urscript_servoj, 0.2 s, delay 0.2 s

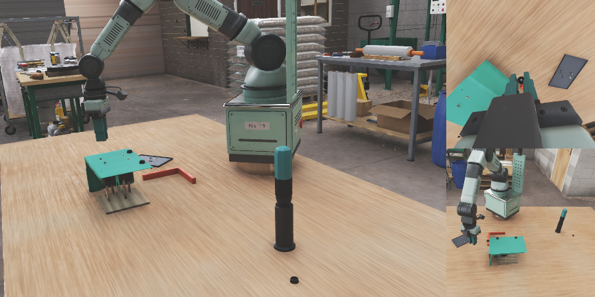R joints -26 49 1 90 -2 41 13, 482 216 148, 0 -1 -100, 27 -96 1, 15. Camera -294 1335 479, 30 -91 -29, -95 -30 -5
servoj([-0.4584, 0.8561, 0.0219, 1.5699, -0.0339, 0.7169, 0.2256])
rq_move(214)

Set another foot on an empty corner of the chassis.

servoj([-0.6082, 0.8722, 0.0520, 1.4694, -0.0531, 0.8013, 0.2774])
rq_move(219)
